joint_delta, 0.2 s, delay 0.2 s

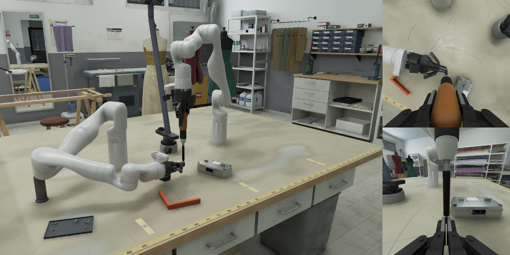R joints -61 107 -69 111 26 50 98, 332 -142 60, -29 94 -16, 95 30 0, 2. L joints 61 31 3 72 -2 77 -92, 327 -121 266, -1 0 -100, -56 83 0, 36. Camera 1424 -866 599, -78 56 -27, 58 81 0

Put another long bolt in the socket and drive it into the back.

R500500500500499500500498 L522499539502479500346484
